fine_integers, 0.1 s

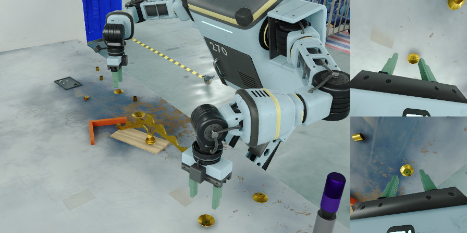R 404 -339 805, 0 0 -100, -64 -77 0, 55. L 546 449 822, -1 -1 -100, -31 95 -1, 55. Base. Camera 1000 1012 1442, -48 -73 -48, -84 54 1
40414,-33855,80510,-29538,10640,16,5531,54637,44912,82155,4923,-30950,178,5502,0,0,0

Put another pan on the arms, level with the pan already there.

40444,-33858,80536,-29529,10657,18,5531,55893,46837,81256,5476,-30936,112,5502,-3,4,-1
